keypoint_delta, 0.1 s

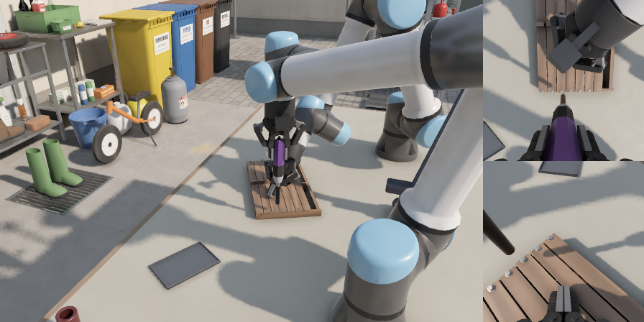R 85 642 1030, -42 78 -47, -75 0 67, 0. L 89 475 950, 1 100 2, 100 -1 7, 28. Camera 1454, -1 47 88, 100 2 0

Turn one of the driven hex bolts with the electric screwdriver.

R498517498502503505502504505 L500499500490501499510501501
